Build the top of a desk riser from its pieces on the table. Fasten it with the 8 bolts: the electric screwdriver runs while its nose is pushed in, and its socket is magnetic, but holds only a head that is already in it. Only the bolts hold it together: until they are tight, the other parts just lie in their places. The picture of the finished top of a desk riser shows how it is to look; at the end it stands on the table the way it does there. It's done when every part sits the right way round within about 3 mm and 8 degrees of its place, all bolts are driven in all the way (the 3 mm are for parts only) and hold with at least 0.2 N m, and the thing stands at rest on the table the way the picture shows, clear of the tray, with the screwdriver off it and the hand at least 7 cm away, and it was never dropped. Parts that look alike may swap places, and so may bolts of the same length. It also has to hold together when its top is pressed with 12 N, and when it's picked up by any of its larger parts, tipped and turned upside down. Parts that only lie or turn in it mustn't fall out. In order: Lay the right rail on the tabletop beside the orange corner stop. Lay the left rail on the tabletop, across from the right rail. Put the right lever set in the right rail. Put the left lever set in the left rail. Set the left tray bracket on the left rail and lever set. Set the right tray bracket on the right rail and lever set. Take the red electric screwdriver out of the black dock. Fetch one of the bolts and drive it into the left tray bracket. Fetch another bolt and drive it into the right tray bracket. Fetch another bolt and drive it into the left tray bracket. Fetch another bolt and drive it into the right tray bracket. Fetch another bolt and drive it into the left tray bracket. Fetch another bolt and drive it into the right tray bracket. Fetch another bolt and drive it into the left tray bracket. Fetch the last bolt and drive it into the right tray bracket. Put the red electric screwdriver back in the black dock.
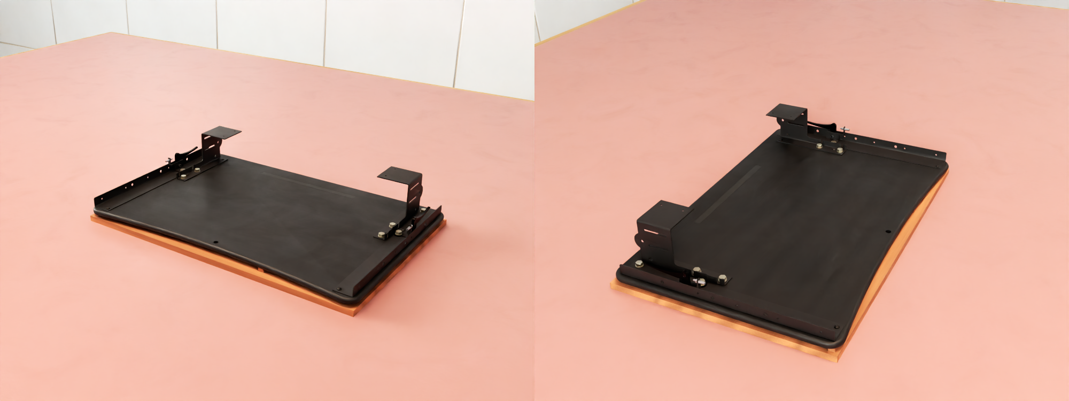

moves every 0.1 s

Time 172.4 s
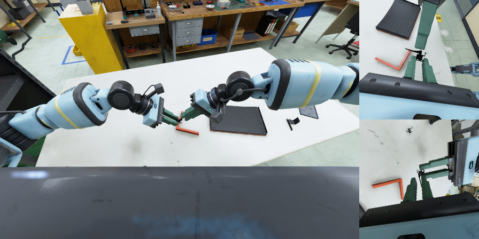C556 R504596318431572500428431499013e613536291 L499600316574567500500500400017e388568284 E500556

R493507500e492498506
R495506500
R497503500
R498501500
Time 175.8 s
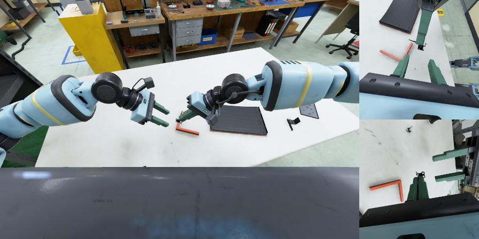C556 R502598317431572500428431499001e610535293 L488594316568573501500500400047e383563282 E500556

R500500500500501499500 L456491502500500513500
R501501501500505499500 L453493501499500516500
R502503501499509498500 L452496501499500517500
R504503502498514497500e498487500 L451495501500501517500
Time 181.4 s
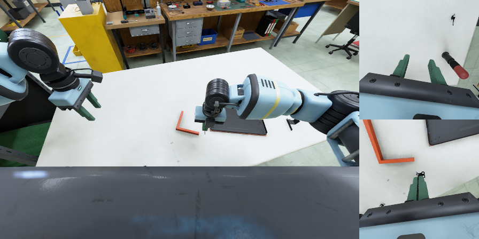C556 R530619319500600500599500490001e604559295 L424587317501600500500500400047e366542266 E500556

R510509515
R515512522
R519516528
R521519532
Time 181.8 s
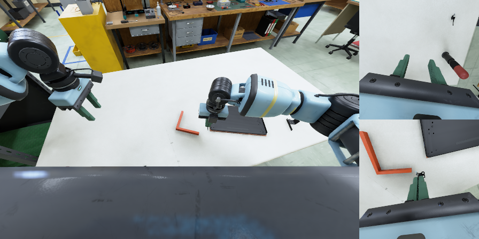C556 R535624326500600500599500489001e605560294 L424587317501600500500500400047e366542266 E500556

R521521534
R520521534
R518519530
R515516525
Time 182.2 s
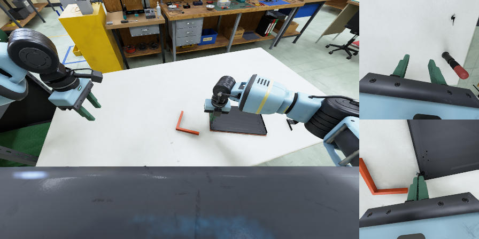C556 R545634342500600499599500490001e603563294 L424587317501600500500500400047e366542266 E500556

R511511518
R506506511
R503503506
hold
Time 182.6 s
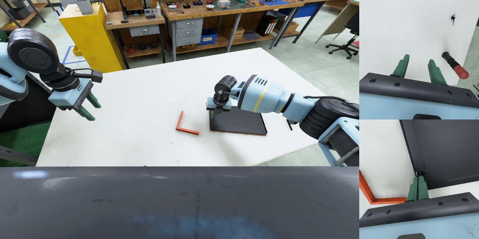C556 R548637348500600500599500490001e601565294 L424587317501600500500500400047e366542266 E500556

hold
hold
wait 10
R499502500
R499504500
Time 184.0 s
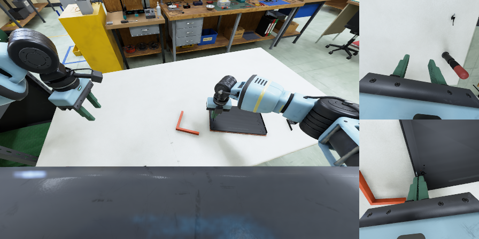C556 R548637348500600500599500489001e601565294 L424587317501600500500500400047e366542266 E500556

R499505500
R499506500
R498506500
R498505500
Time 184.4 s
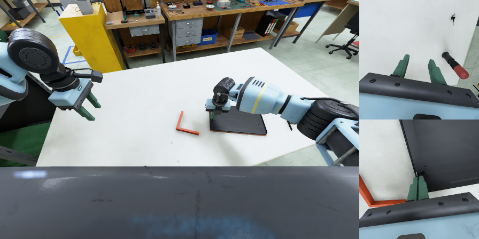C556 R548640348500600500599500489001e600566294 L424587317501600500500500400047e366542266 E500556

R498504500
hold
R499501500
hold
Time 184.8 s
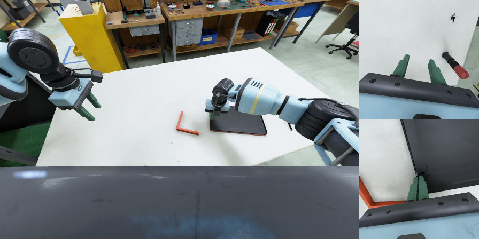C556 R547641348500600500599500490001e600566294 L424587317501600500500500400047e366542266 E500556

hold
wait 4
R500500500500500500508
hold
R501501500
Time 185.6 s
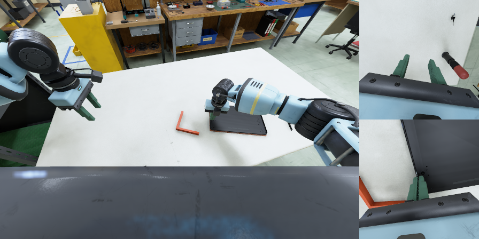C556 R547641348500600500599500490002e600567294 L424587317501600500500500400047e366542266 E500556

hold
R500502500500500500508
hold
R499501500
